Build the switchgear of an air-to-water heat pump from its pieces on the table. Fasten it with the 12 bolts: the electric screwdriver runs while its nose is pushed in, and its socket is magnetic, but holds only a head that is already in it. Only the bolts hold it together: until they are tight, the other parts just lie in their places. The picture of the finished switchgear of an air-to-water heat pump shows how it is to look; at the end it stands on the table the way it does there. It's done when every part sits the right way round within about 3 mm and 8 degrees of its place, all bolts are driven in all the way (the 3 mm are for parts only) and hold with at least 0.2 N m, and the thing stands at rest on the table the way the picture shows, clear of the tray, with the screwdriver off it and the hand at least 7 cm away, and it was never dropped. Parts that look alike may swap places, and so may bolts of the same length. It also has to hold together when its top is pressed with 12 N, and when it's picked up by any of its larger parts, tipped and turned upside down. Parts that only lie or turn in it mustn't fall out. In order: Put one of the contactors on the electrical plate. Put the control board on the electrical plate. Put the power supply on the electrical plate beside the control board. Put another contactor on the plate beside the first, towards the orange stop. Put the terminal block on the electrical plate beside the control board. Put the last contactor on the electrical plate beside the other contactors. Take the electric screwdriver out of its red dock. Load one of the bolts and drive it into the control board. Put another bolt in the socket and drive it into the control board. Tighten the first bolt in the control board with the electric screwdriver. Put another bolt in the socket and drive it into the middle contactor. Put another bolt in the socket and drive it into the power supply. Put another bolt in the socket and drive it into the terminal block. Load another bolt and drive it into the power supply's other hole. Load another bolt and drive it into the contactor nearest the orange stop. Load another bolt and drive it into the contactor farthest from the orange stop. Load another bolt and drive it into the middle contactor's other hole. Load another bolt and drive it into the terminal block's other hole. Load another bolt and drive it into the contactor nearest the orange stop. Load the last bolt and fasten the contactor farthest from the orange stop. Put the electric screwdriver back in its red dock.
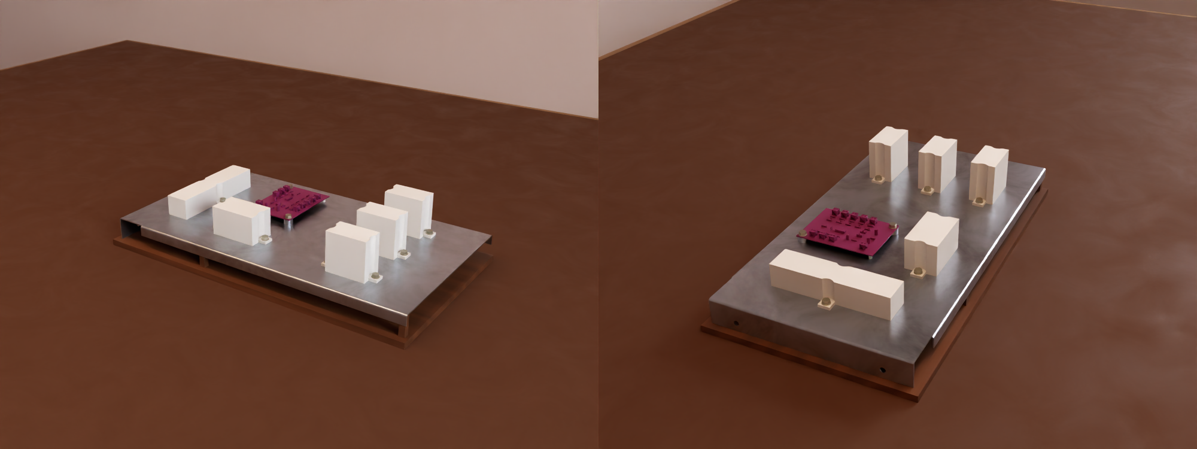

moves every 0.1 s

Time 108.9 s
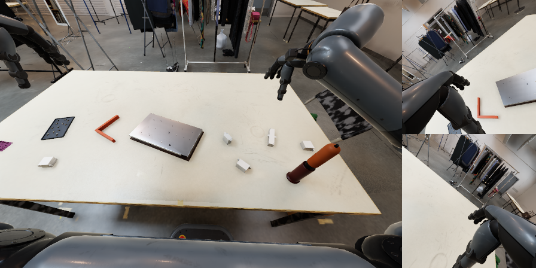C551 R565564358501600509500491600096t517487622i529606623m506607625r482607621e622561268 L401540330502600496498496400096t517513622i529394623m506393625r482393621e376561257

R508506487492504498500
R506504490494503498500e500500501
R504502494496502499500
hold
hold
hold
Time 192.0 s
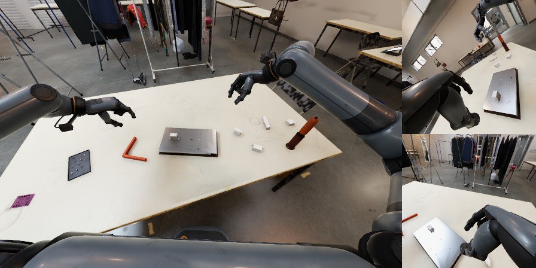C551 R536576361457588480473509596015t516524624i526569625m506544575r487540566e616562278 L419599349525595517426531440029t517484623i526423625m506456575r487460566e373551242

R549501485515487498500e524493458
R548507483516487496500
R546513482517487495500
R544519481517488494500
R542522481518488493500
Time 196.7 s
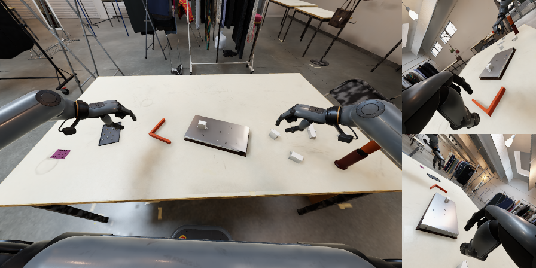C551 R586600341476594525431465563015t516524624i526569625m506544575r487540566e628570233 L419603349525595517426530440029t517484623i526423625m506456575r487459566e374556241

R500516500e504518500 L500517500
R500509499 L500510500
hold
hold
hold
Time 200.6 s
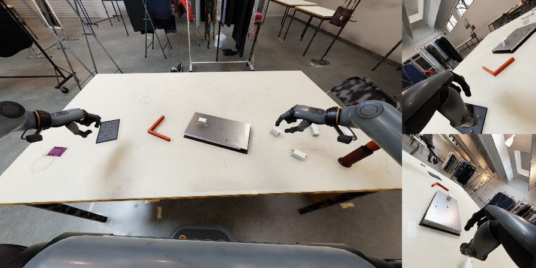C551 R586601341476594525431465563015t516524624i526569625m506544575r487540566e628570233 L382608340515598512452518414002t519466606i525441606m506456572r487459564e374555228

L451506493495485503500t499517501i502483503m500500503r500500503e500492496
L450507495495485503500
L449502495495485503500
L448503492495485503500r500500501e500492503
L448504491495485503500
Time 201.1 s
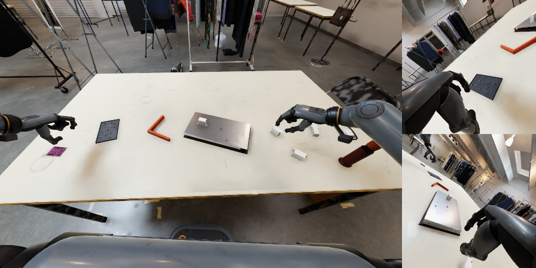C551 R586599341476594526431465563015t516524624i526569625m506544575r487540566e628570233 L355608335508600506478508403026t518483607i527424609m506456575r487460567e374549227

L448506492495486503500
L447506492495486503500e500490513
Re500496500 L451511492495486503500
L465519495497490502500e499498514
L479525498498494502500
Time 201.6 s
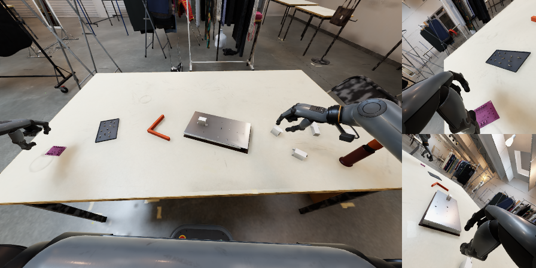C551 R586599341476594525431465563015t516524624i526569625m506544575r487540566e628569233 L330614330503600499502499400027t518483607i527424609m506456575r487460567e374547234

L491524500
L498516501
L501507501
hold
hold
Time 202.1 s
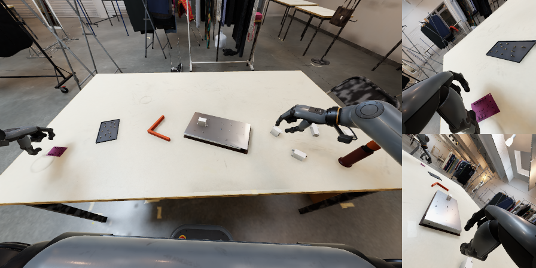C551 R586600341476594525431465563015t516524624i526569625m506544575r487540566e628570233 L328622330502600498504498400027t518483607i527424609m506456575r487460567e373551236

hold
hold
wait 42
L500502500
L500506499
L501511499
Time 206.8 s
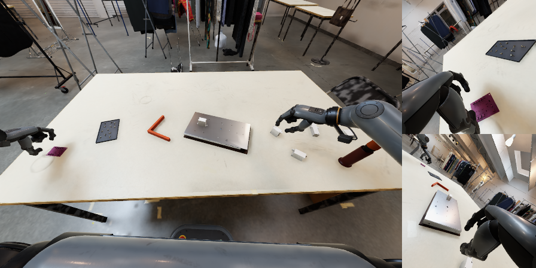C551 R586600341476594525431465563015t516524624i526569625m506544575r487540566e628570233 L328623330502600498504498400027t518483607i527424609m506456575r487460567e373552236

L502517500501499500500
L502520501
L501518500
L500514500
L500511500
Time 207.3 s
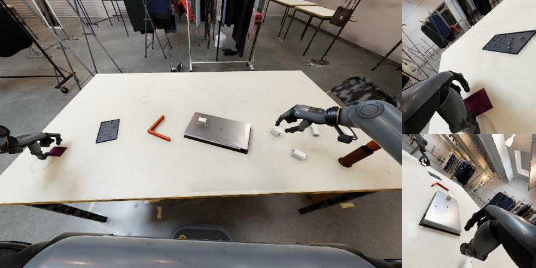C551 R586600341476594525431465563015t516524624i526569625m506544575r487540566e628570233 L329632330502600498505498400027t518483607i527424609m506456575r487460567e374557237

L500507500
hold
L500501500
Li500502500
Li500505500
hold
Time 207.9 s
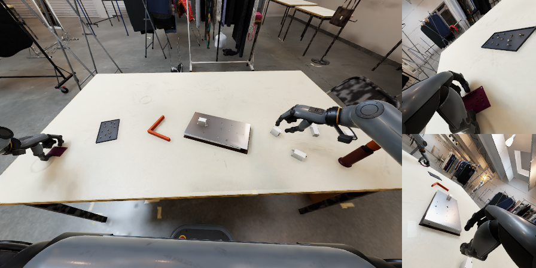C551 R586600341476594525431465563015t516524624i526569625m506544575r487540566e628570233 L329634330502600498504498400026t518483607i526426609m506456575r487460567e374559237

Li500505500
Li500505500
Lt500499500i500501499
Lt500498500i500501499m500500499r500500499
L500501499m500500497r500500497
L500502499
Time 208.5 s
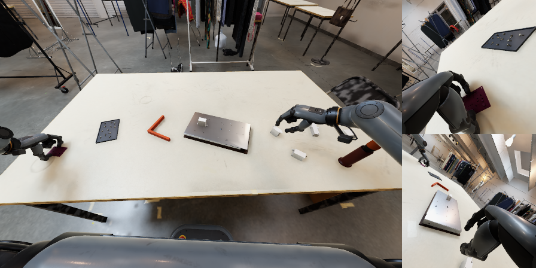C551 R586600341476594525431465563015t516524624i526569625m506544575r487540566e628570233 L329634330502600499504498400024t518482608i526430609m506456573r487460565e374559237

Lm500500497r500500497
hold
L500499499t500498500i500502500
L501495499
L500489500
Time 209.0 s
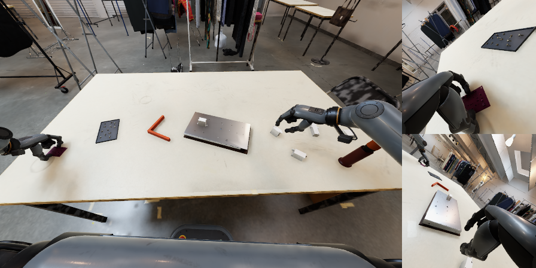C551 R586600341476594525431465563015t516524624i526569625m506544575r487540566e628570233 L329634330502600498505498400023t518481608i526429609m506456570r487460562e374558236

L500485501i500503499
L500485500
L501486500m500500499e500488500
Re500500500 L501491500
Le500496501
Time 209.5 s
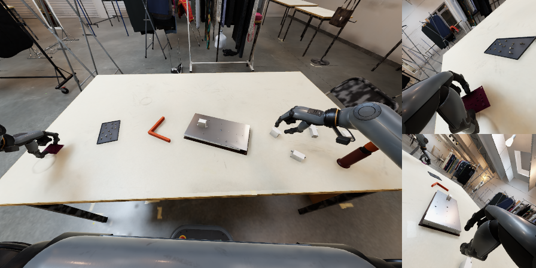C551 R586601341476594526430465563015t516524624i526569625m506544575r487540566e628570233 L329628330502600499505499400023t518481608i526429609m506456570r487460562e373554236

Re501504500
L500498501500500500500
hold
hold
hold
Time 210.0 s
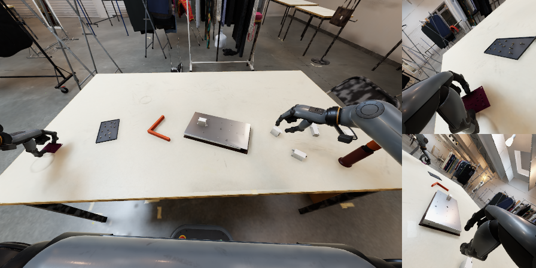C551 R586600341476594525431465563015t516524624i526569625m506544575r487540566e628570233 L329626330502600498505498400022t518481608i526429609m506456570r487460562e373553235

hold
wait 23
L502498501499500499500
L506496502498499497500
L510492504497497494500e500491506
L515489506496496493500
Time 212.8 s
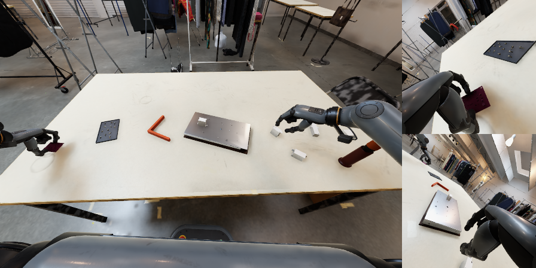C551 R586600341476594525430465563015t516524624i526569625m506544575r487540566e628570233 L332625331507600496506495400022t518481608i526429609m506456570r487460562e373552237

L517488507495496492500
L517490505495497491500
L517489505495497492500
L518489504495496492500
L519488504495496491500
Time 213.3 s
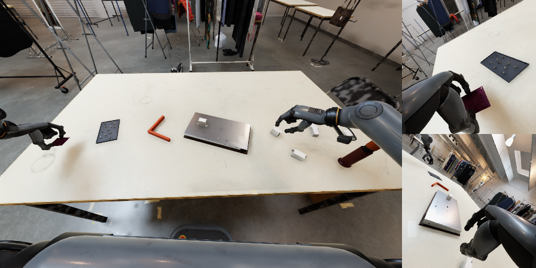C551 R586600341476594525431465563015t516524624i526569625m506544575r487540566e628570233 L342619333523597488512485402022t518481608i526429609m506456570r487460562e374548240

L519488505495497491500
L517489505495497492500
L515489504495496492500
L516489504495496492500
L518490504495497492500
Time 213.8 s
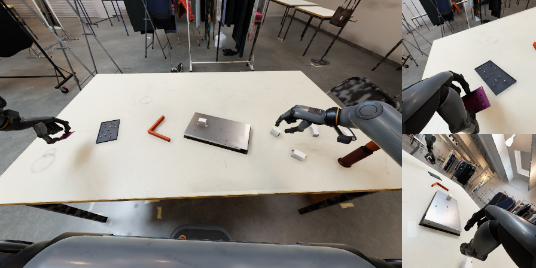C551 R586600341476594525431465563015t516524624i526569625m506544575r487540566e628570233 L352613336538590481516474405022t518481608i526429609m506456570r487460562e374547243

L519490504495497491500
L518489505496496491500
L518489506496496492500
L518490505495496492500
L519490505495497492500
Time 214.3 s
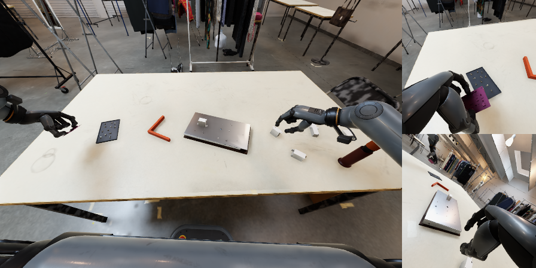C551 R586600341476594525431465563015t516524624i526569625m506544575r487540566e628570233 L363607338553581477517463409022t518481608i526429609m506456570r487460562e374548246

L519489505495497492500
L520489505494496492500
L520490505494496492500
L521491505495497492500
L521491505495497493500
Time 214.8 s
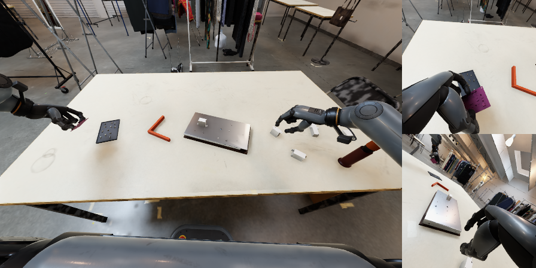C551 R586600341476594525431465563015t516524624i526569625m506544575r487540566e628570233 L375601341566570473516451414022t518481608i526429609m506456570r487460562e374549249

L521491505494496493500
L522491504493496493500
L524491504493497494500
L525491505493497494500
L526491504493497494500
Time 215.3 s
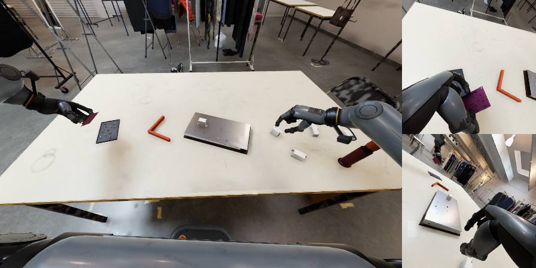C551 R586600341476594525431465563015t516524624i526569625m506544575r487540566e628570233 L388595344576558470515439422022t518481608i526429609m506456570r487460562e375550252

L526492504493497495500
L527493503492497496500
L527493504492497496500
L527492505492498497500
L527493505492498498500
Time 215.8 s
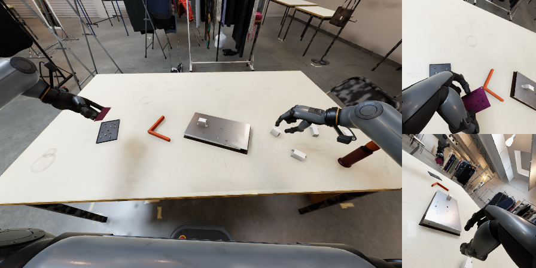C551 R586600341476594525431465563015t516524624i526569625m506544575r487540566e628570233 L403590346582547466514427433022t518481608i526429609m506456570r487460562e376552257

L528493505492499499500
L529493504492499499500
L529494504492499500500
L528494504492499501500
L529495504491500501500
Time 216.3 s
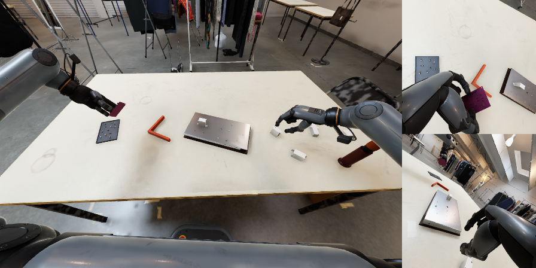C551 R586600341476594525431465563015t516524624i526569625m506544575r487540566e628570233 L418586349583541461515418445022t518481608i526429609m506456570r487460562e378555264

L530496503491501502500
L529497503492501503500
L529498503492501503500
L529499503492500504500
L530498503493500504500
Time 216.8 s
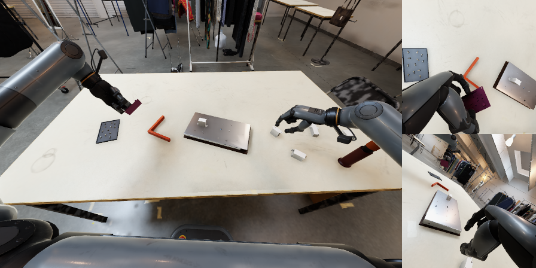C551 R586600341476594525430465563015t516524624i526569625m506544575r487540566e628570233 L434584351580538454519411459022t518481608i526429609m506456570r487460562e383558275

L530498502493500505500
L530499502494499506500
L530500501495499506500
L530501501496499506500
L530502501497498507500
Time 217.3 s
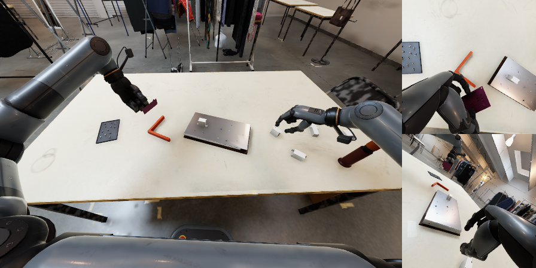C551 R586600341476594525430465563015t516524624i526569625m506544575r487540566e628570233 L451583352577541451529409469022t518481608i526429609m506456570r487460562e389559285

L530503501498498507500e512497516
L531503501498498508500
L530504502499497508500
L530504501500496509500
L530504500501496509500
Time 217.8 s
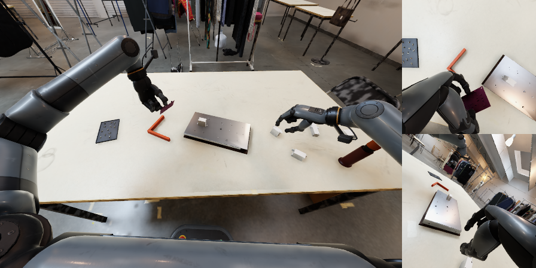C551 R586600341476594525431465563015t516524624i526569625m506544575r487540566e628570233 L468585353572551453544414474022t518481608i526429609m506456570r487460562e397558294

L528503499501497509500
L525504499502497509500
L523504499502496509500e513494511
L522505499503496508500e512488511
L521505499503497508500
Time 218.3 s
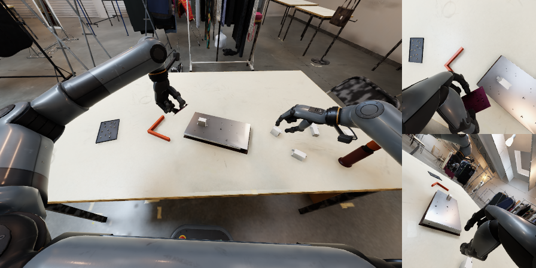C551 R586600341476594525431465563015t516524624i526569625m506544575r487540566e628570233 L482588353565564460559424474022t518481608i526429609m506456570r487460562e405555300

L521506498503497509500
L521507498503497509500
L521508499504497508500e517492510
R500500500e500499500 L520507498504496508500e516486509
L519506497505496509500
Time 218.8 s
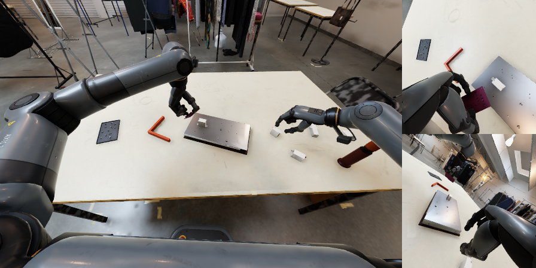C551 R586601341476594526430465563015t516524624i526569625m506544575r487540566e628570233 L493594352556576468572436474022t518481608i526429609m506456570r487460562e414552306

L518508496504497509500
L519506497504497508500e520491509
L519507497505497508500e521484509
L519506497505497509500
L519507498505496509500e525490508
